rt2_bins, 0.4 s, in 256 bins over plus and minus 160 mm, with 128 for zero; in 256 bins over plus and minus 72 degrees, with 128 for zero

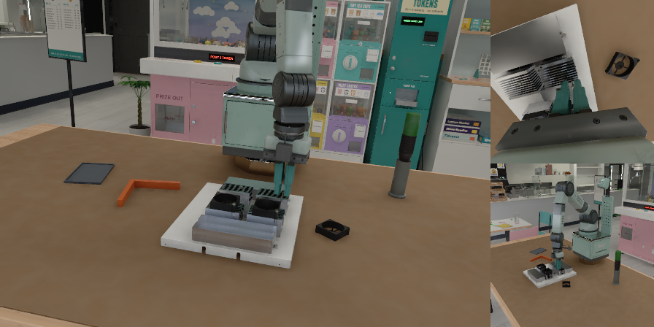R 376 93 85, 0 0 -100, 11 99 0, 11. Camera 1210 152 428, -93 -17 -33, -20 98 7

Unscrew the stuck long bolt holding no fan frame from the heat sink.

0 128 129 129 128 128 53 225
